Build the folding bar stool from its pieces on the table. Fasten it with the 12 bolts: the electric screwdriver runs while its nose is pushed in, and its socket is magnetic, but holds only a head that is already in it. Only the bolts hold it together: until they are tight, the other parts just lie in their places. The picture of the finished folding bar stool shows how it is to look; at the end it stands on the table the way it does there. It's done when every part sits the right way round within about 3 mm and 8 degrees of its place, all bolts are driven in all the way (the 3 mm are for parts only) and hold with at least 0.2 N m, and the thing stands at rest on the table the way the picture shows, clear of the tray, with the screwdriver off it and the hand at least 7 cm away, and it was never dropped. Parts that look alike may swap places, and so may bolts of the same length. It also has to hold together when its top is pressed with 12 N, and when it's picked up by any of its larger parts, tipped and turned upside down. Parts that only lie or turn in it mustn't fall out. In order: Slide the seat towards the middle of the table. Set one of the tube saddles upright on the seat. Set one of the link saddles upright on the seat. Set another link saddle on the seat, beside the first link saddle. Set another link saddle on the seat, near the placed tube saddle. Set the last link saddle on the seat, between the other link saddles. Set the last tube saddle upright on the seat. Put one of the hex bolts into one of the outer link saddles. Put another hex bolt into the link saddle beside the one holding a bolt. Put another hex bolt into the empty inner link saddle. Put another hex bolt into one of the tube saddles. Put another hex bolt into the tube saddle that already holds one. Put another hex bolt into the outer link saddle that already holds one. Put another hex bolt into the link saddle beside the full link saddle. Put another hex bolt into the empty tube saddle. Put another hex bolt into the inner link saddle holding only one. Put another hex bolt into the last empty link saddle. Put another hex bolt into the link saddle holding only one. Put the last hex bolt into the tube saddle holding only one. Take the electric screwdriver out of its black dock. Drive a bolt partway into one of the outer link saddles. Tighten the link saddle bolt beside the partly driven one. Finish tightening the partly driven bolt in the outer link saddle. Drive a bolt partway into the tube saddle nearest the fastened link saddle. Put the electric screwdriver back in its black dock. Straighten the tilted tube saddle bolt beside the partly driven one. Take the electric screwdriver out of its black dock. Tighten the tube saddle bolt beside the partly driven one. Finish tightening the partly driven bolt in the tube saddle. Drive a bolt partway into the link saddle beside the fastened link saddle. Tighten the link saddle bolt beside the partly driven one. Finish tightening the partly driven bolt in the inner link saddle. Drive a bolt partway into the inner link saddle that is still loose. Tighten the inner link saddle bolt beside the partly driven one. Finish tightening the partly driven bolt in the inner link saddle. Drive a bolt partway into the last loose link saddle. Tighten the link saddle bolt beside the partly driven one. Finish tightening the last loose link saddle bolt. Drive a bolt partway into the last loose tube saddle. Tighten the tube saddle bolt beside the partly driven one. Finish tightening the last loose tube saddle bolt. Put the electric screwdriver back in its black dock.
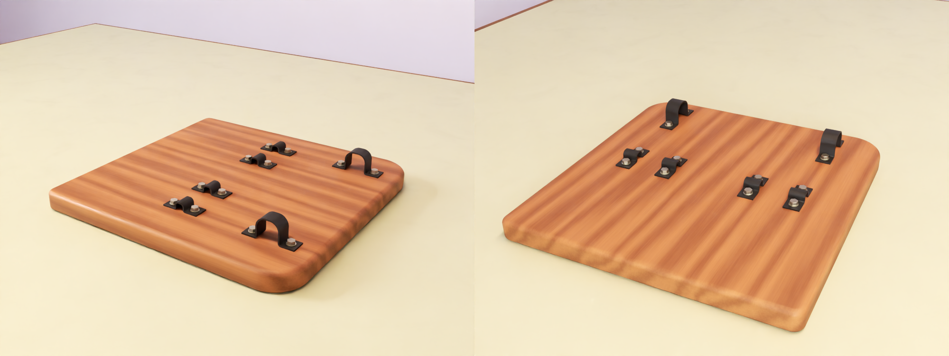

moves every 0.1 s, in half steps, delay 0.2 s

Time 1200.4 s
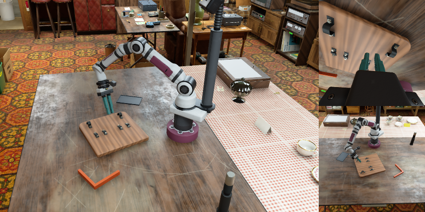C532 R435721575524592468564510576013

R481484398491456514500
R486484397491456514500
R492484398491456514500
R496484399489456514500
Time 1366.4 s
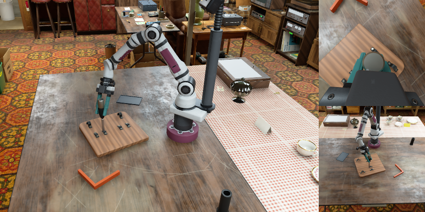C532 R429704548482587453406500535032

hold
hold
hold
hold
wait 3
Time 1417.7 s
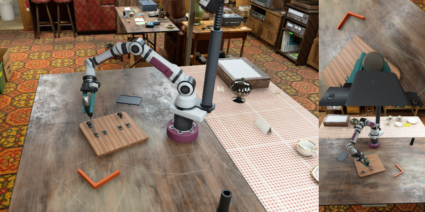C532 R414702548500576435409527532032

hold
R498500500
R498496500
R498492500
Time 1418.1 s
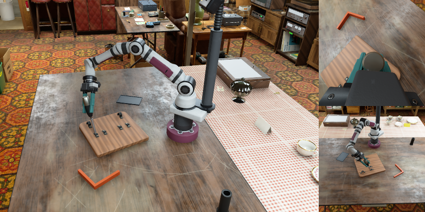C532 R414702548500576435409527532032

R498492500
hold
hold
hold
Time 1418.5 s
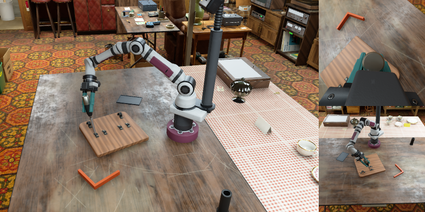C532 R413701548499576435409526532032

hold
hold
hold
hold
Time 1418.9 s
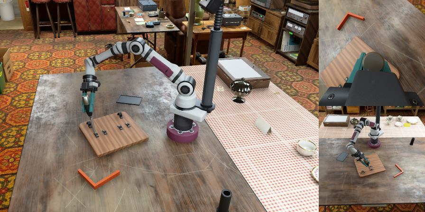C532 R413701548499576435409526532032

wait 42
R501490496503502503500
R504480491509506506500
R508476481516510510500
R513478476520512513500
R519482478521514515500
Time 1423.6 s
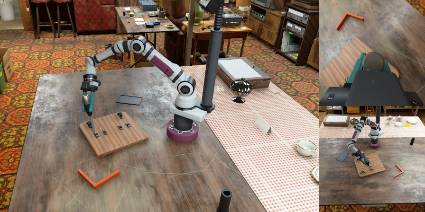C532 R414699547496578438409523535032

R522484482521516517500
R521488488515514514500
R516494493510512508500
R511500496507506504500
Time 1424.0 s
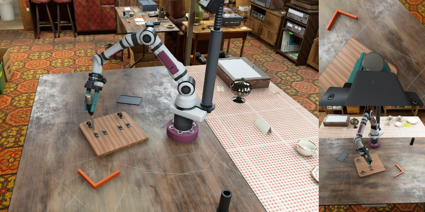C532 R417696543480585451412507547032

R504500499
R500498500500500500500
R500498500
hold
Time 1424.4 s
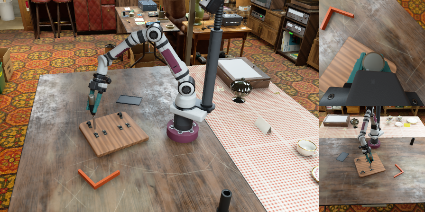C532 R419695542474587457415500552032

hold
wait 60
R502500502498500502500
R509504514490500508500
R515508524483500513500
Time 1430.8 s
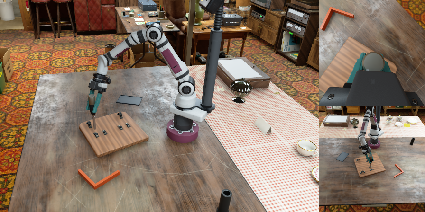C532 R419695542474586457415500552032

R517512526479500514500
R517514526479500514500
R515514526481500514500
R512512521483500513500
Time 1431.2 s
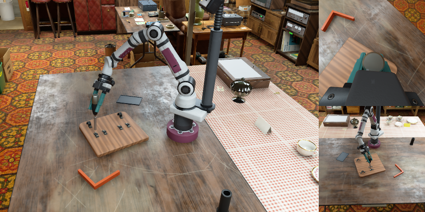C532 R422697545468579448415499552032

R508510510
R503508503
R500504498500500500500
hold
